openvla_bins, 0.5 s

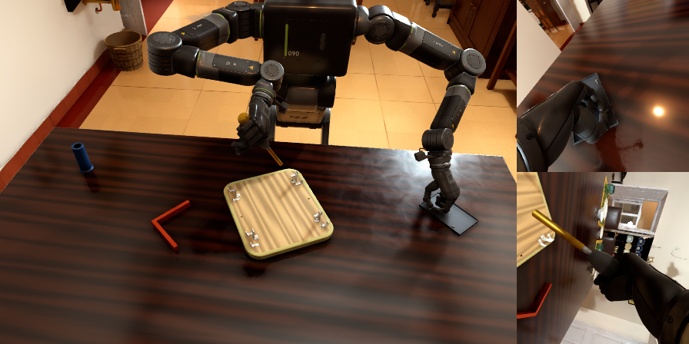R -55 -65 1052, -73 68 9, 44 57 -69, 0, tips 16 52 119, 25 51 126, 5 39 119, -10 38 73, -22 36 70. L 548 119 1250, -23 78 58, -56 -60 57, 0, tips 18 -39 106, 19 -52 107, 7 -44 74, -10 -40 66, -21 -39 60. Base. Camera 943, -1 -73 -68

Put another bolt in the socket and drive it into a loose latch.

128 128 128 128 128 128 0 128 128 128 128 128 128 128 128 128 128 128 128 128 128 128 128 128 128 128 128 128 0 128 126 128 128 128 128 128 128 124 128 128 124 129 127 125 128 128 128
